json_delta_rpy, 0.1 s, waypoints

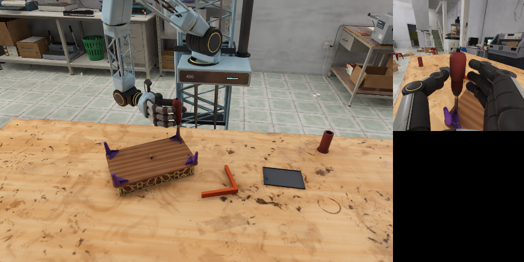R 486 -82 195, 50 86 2, 86 -50 -1, 42, tips 0 -34 176, 30 31 178, 0 31 179, -30 31 178. Camera 1359 60 702, -83 -6 -56, -8 100 2

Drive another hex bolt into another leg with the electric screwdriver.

{"arm": {"position": {"x": 0.0, "y": 0.1, "z": -0.5}, "rotation": {"roll": 0.0, "pitch": 0.3, "yaw": 0.0}, "thumb": {"thumb_x": 0.0, "thumb_y": 0.3, "thumb_z": 0.0}, "index": {"index_x": 0.0, "index_y": 0.7, "index_z": -0.1}, "middle": {"middle_x": 0.0, "middle_y": 0.1, "middle_z": -0.1}, "ring": {"ring_x": 0.0, "ring_y": -0.1, "ring_z": -0.1}}}
